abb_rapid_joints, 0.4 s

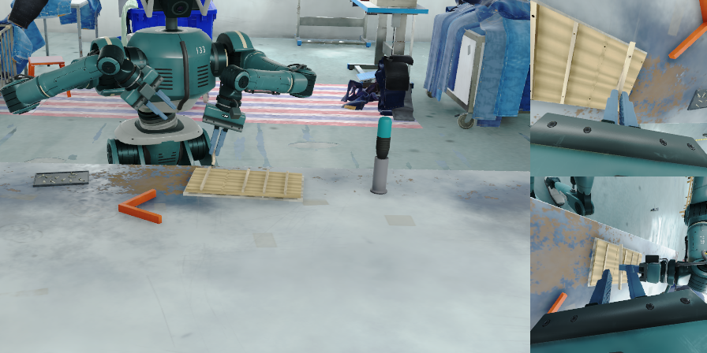R joints 75 62 -54 115 -60 77 -127, 396 -148 209, 0 71 -71, -1 71 71, 26. L joints 85 15 -78 87 -87 88 48, 460 -35 100, -5 -26 -96, -39 -88 26, 5. Torso joints 251. Base. Camera 2124 -750 705, -83 44 -35, 46 89 3
T_ROB_R: MoveAbsJ [74.6,62.0,-53.6,114.7,-60.0,77.1,-126.6], vmax, fine, tool0;
T_ROB_R: g_MoveTo 26.1;
T_ROB_L: MoveAbsJ [85.4,15.2,-77.6,86.8,-87.4,87.8,47.8], vmax, fine, tool0;
T_ROB_L: g_MoveTo 5.1;
Set_torso [251.0];
Set_base [0.0,0.0,0.0];

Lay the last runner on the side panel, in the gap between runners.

T_ROB_L: MoveAbsJ [85.2,12.9,-83.5,83.2,-90.9,91.5,39.5], vmax, fine, tool0;
T_ROB_L: g_MoveTo 0.1;
Set_base [0.0,-0.1,0.0];
